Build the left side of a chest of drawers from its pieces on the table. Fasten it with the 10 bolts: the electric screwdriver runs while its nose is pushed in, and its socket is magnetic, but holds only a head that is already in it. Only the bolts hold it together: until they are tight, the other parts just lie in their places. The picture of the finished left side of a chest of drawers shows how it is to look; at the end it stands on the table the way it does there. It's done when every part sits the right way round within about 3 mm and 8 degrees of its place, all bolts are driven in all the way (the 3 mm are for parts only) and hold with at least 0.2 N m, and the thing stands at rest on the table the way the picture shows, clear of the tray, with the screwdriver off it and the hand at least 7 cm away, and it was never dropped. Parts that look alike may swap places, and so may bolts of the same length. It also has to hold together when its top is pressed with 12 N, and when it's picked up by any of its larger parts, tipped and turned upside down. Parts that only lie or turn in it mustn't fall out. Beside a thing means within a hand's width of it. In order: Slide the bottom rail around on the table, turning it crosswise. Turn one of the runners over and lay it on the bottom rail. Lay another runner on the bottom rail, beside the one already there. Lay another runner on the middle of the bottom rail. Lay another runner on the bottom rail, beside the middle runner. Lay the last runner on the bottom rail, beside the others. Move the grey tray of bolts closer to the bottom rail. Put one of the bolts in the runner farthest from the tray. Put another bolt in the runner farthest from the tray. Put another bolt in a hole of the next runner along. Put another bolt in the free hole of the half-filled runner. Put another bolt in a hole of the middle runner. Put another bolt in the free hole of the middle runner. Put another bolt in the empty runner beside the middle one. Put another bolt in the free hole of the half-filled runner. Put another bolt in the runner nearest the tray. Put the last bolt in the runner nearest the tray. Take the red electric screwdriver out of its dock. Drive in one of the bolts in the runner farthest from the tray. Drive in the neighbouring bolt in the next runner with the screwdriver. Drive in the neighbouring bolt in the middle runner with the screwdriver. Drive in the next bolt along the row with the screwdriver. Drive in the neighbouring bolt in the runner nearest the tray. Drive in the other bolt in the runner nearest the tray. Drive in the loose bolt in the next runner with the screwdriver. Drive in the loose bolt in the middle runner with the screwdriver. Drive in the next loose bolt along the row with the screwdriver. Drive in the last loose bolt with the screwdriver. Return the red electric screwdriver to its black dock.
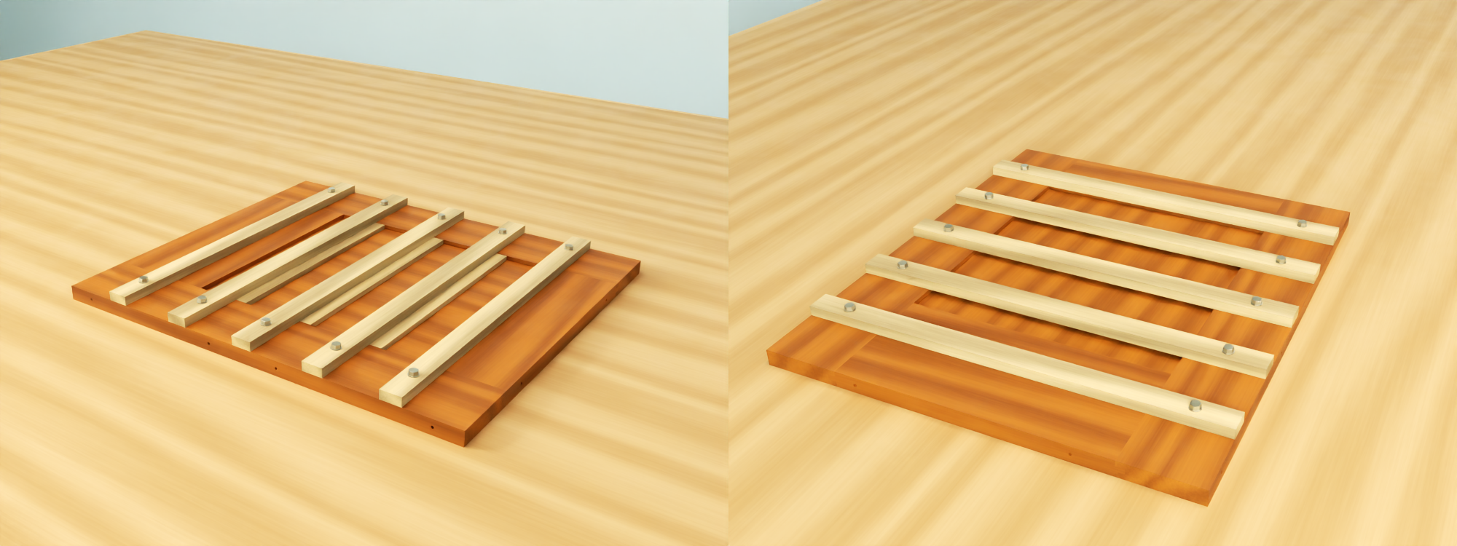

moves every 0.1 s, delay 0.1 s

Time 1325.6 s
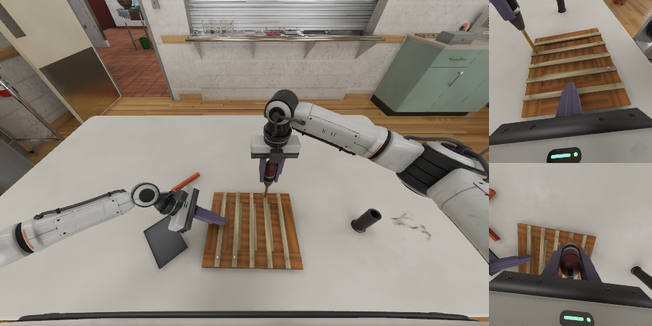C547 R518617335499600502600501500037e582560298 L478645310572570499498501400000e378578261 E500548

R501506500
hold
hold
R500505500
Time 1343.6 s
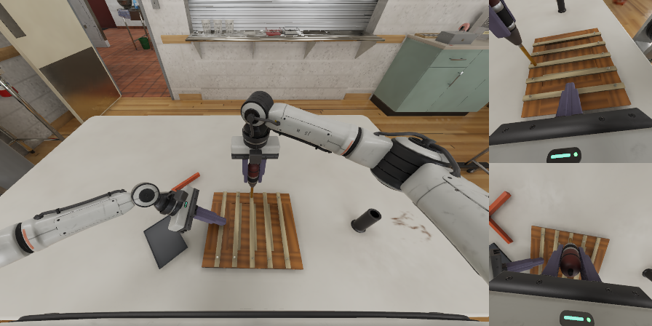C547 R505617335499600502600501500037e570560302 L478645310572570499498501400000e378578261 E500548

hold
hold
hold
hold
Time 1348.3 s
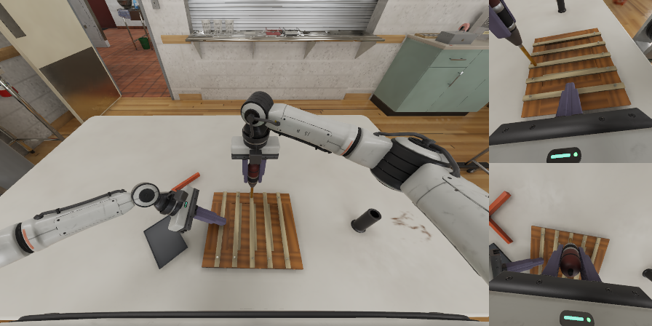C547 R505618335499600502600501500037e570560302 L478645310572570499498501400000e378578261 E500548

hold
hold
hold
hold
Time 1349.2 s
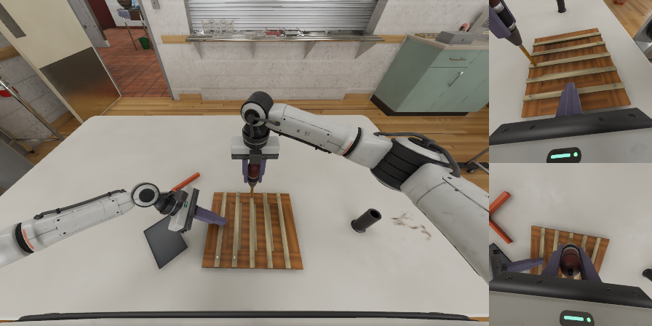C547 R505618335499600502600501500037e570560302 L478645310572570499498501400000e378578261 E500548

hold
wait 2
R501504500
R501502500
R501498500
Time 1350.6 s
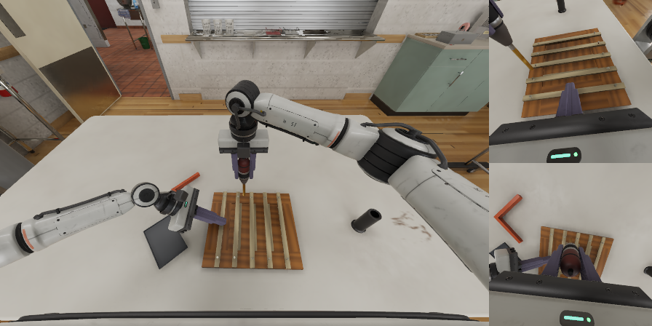C547 R496612335499600501600501500037e562556303 L478645310572570499498501400000e378578261 E500548

R493505501
R498505501
R500505500
R500504500
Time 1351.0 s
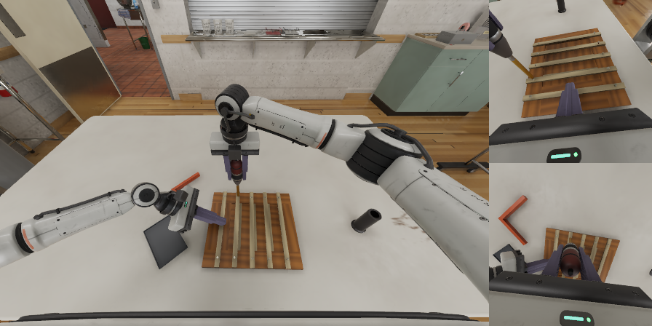C547 R492614335499600501600501500037e558557303 L478645310572570499498501400000e378578261 E500548

R500504500
R500504500
R501505500
R501506500
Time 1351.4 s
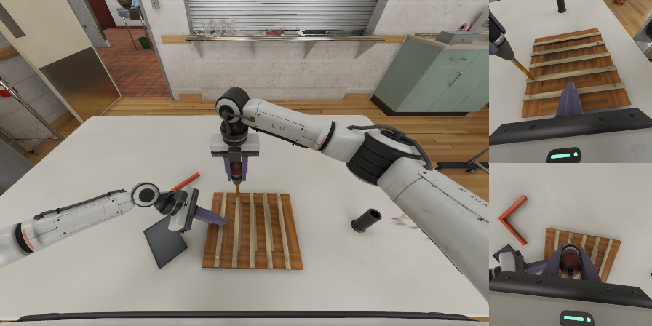C547 R491616335499600502600501500037e558557303 L478645310572570499498501400000e378578261 E500548

R501507500
hold
hold
hold
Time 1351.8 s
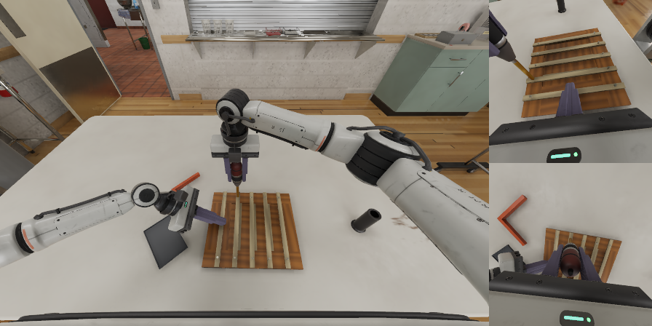C547 R491616336499600502600501500037e558558303 L478645310572570499498501400000e378578261 E500548

hold
R501506500
hold
hold
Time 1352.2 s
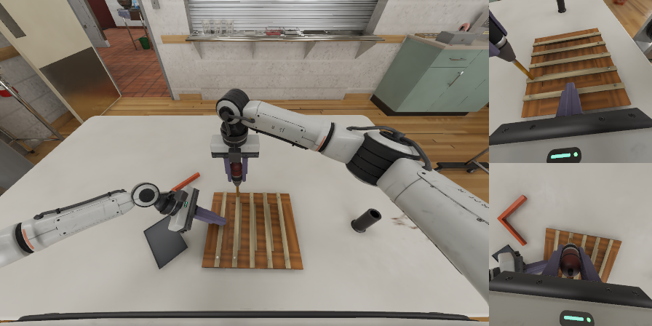C547 R491616336499600502600501500037e558558303 L478645310572570499498501400000e378578261 E500548

hold
hold
R501506500
hold
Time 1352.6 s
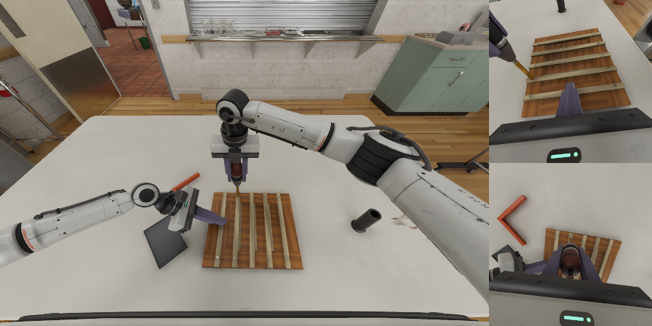C547 R491616336499600502600501500037e558558303 L478645310572570499498501400000e378578261 E500548

hold
hold
R501506501
hold
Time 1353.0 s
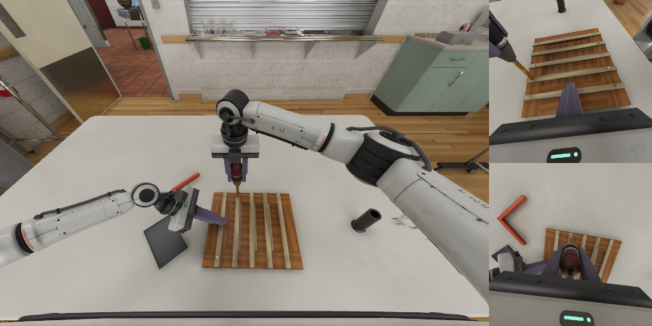C547 R491617336499600502600501500037e558558303 L478645310572570499498501400000e378578261 E500548

hold
hold
hold
R501506500
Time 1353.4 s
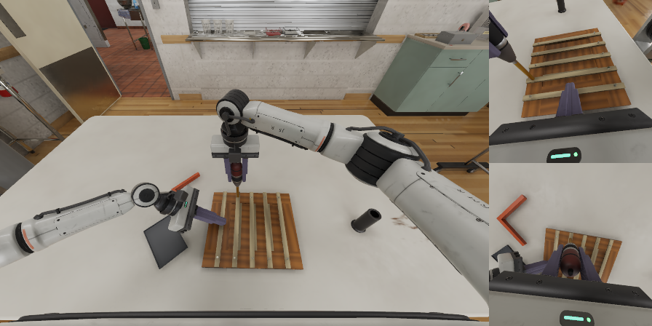C547 R491617336499600501600501500037e558558303 L478645310572570499498501400000e378578261 E500548

hold
hold
hold
R501506500
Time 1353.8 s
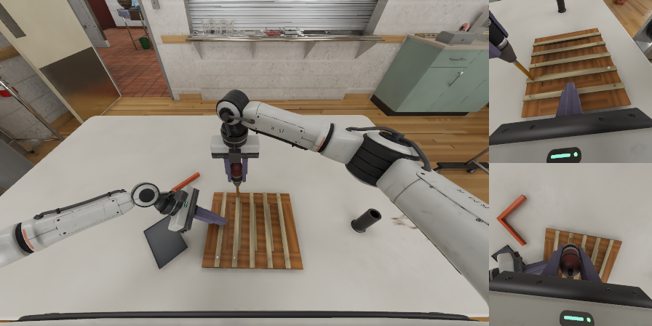C547 R491617336499600502600501500037e558558303 L478645310572570499498501400000e378578261 E500548

hold
hold
hold
R501506501
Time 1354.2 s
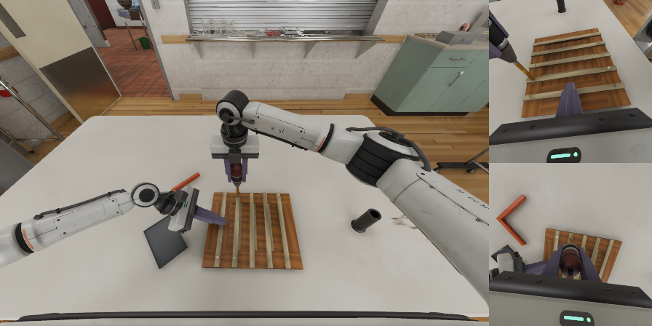C547 R491617336499600502600501500037e558558303 L478645310572570499498501400000e378578261 E500548

hold
R501506500
hold
R501506500
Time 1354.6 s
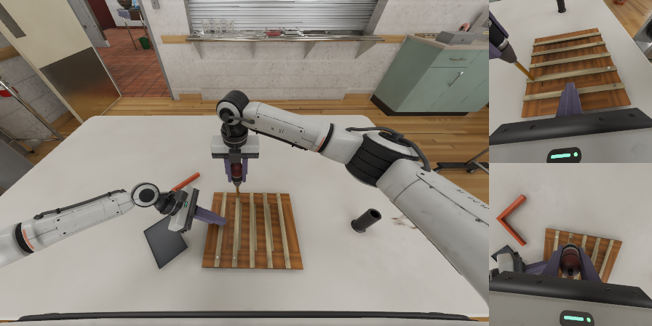C547 R491617336499600502600501500037e558558303 L478645310572570499498501400000e378578261 E500548

hold
R501506500
hold
R501506500
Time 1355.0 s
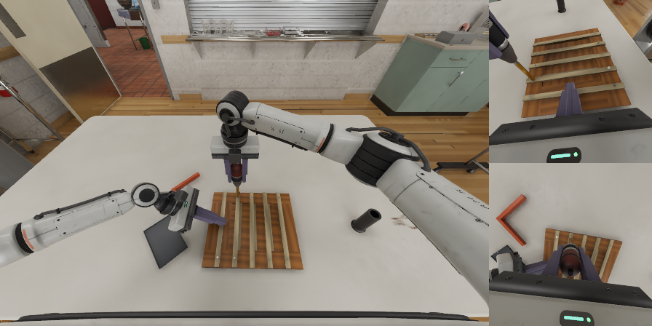C547 R491617336499600502600501500037e558558303 L478645310572570499498501400000e378578261 E500548

hold
hold
R501506500
hold
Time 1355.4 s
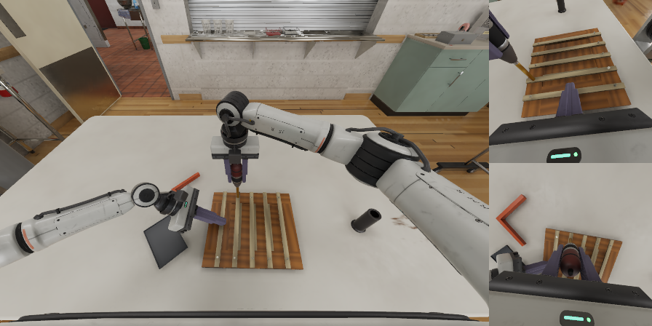C547 R491618336499600502600501500037e558558303 L478645310572570499498501400000e378578261 E500548

hold
R501506500
hold
hold
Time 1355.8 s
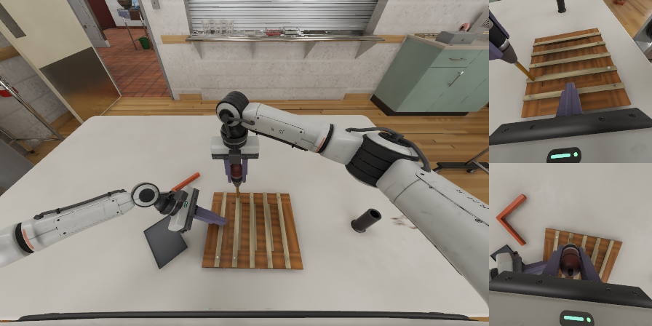C547 R491618336499600502600501501037e558558303 L478645310572570499498501400000e378578261 E500548

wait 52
R501505500
R501503500
R501499500
R500496500
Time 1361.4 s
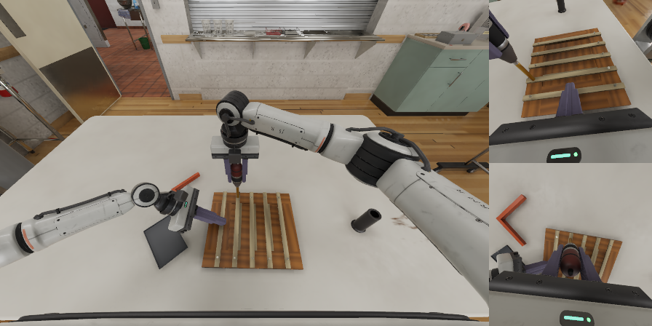C547 R491617336499600502600501500037e558558303 L478645310572570499498501400000e378578261 E500548

R499492500
R497485500
R489484500
R479492501e478497499
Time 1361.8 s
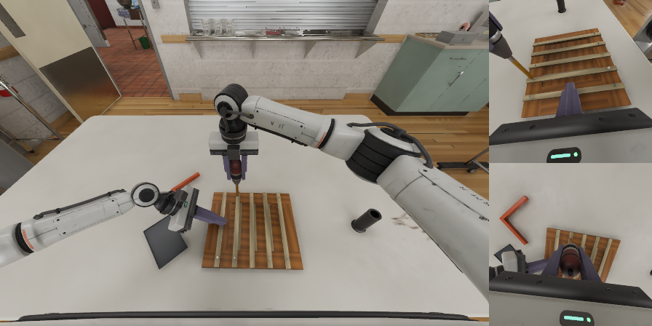C547 R491613335499600501600501500037e557556303 L478645310572570499498501400000e377578261 E500548

R473498501
R473502501
R480504501
R489505501
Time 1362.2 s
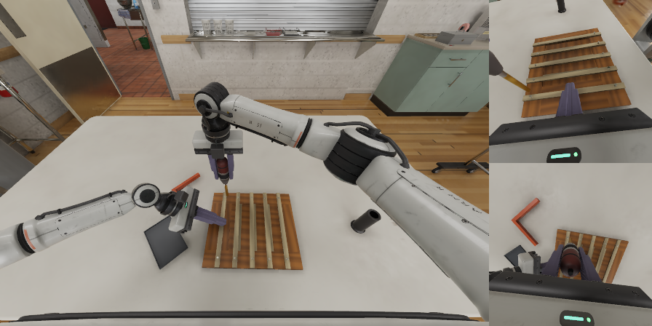C547 R479614336500600501600500500037e544555303 L478646310572570499498501400000e378578261 E500548

R496505501
R500505500
R500504500
R500503501
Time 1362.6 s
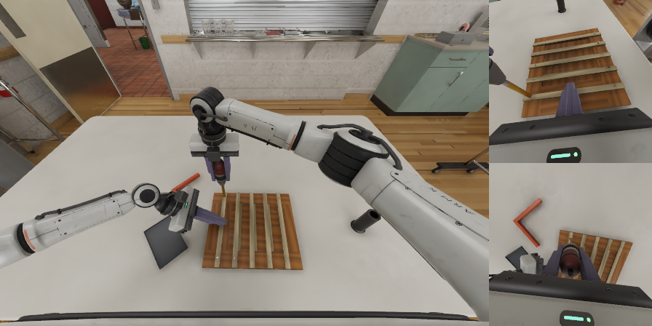C547 R478616336499600502600501500037e544556302 L478646310572570499498501400000e378578261 E500548

R500505501
R500507501
R500507501
R501507501
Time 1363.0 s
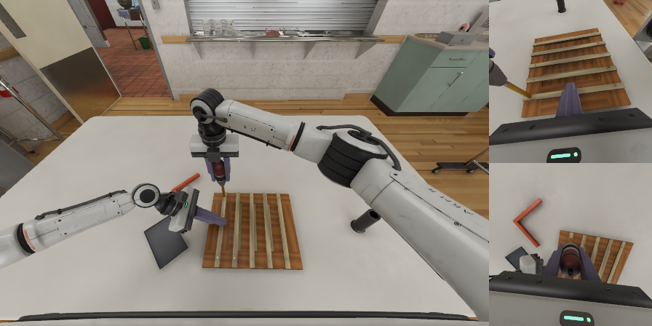C547 R478616336499600501600501500037e543556302 L478646310572570499498501400000e378578261 E500548

R501507500
R501507500
hold
hold
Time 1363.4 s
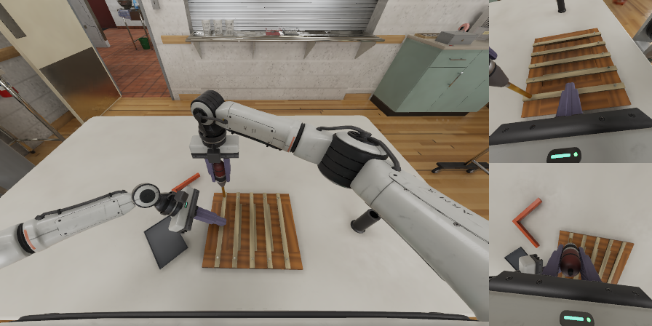C547 R478617336499600502600501500037e544557302 L478646310572570499498501400000e378578261 E500548

hold
hold
hold
hold
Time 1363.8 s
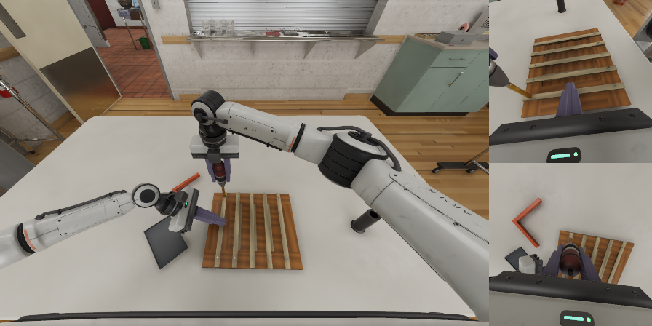C547 R478617336499600502600501500037e544557302 L478646310572570499498501400000e378578261 E500548

R501506501
hold
hold
hold
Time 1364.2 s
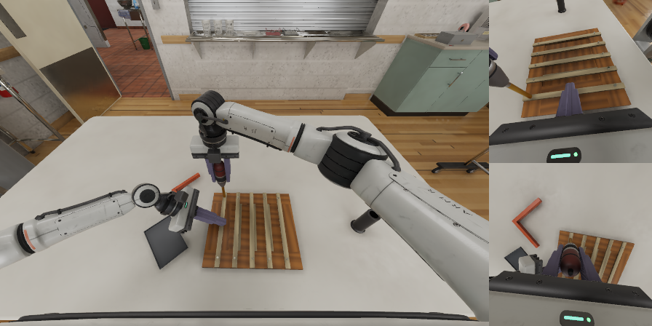C547 R478617336499600501600501500037e544557302 L478646310572570499498501400000e378578261 E500548

hold
R501506500
hold
hold
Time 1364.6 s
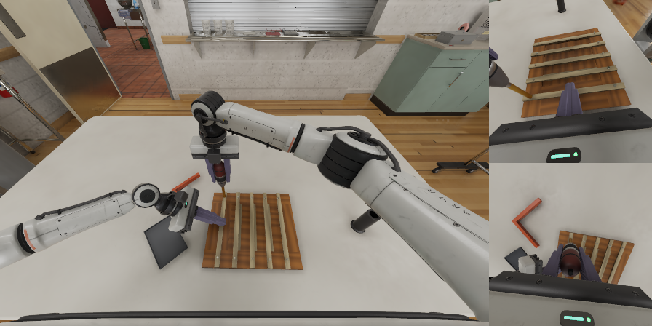C547 R478618336499600502600501500037e544557302 L478646310572570499498501400000e378578261 E500548

hold
hold
hold
R501506500
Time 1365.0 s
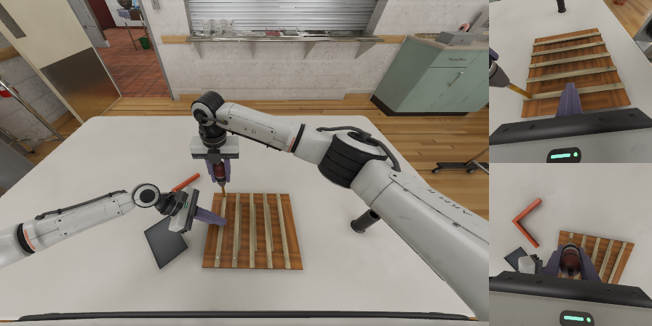C547 R478618336499600502600501500037e544557302 L478646310572570499498501400000e378578261 E500548

hold
hold
hold
hold
